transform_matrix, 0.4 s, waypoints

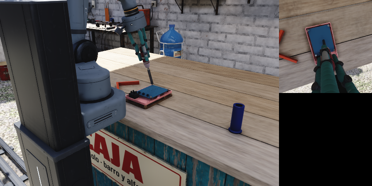R 449 110 970, 25 -13 -96, 48 -84 24, 30. Base. Camera -356 -622 1242, 67 64 -38, 69 -73 -2
matrix: 0.842 0.481 0.246 0.449 0.521 -0.843 -0.134 0.110 0.143 0.241 -0.960 0.970; gripper: 0.030
base: 0.000 0.000 0.000

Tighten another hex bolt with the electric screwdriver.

matrix: 0.859 0.509 0.055 0.417 0.511 -0.859 -0.023 0.142 0.036 0.048 -0.998 0.976; gripper: 0.000
